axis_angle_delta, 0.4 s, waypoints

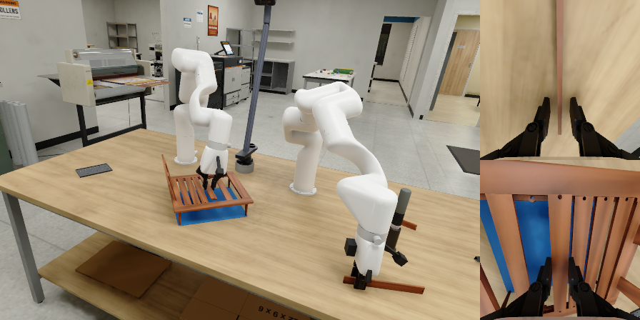R 405 21 106, 16 -10 -98, 67 -72 18, 24. L 566 612 29, 0 0 -100, 95 30 0, 30. Camera 1315 540 646, -85 -37 -38, -42 91 5

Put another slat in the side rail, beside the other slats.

right position: 0.1 0.0 -0.5; rotation: -0.75 0.66 -0.08 1.7; gripper: 2.0
left position: 0.0 0.0 -0.1; rotation: -0.19 -0.04 -0.98 0.8
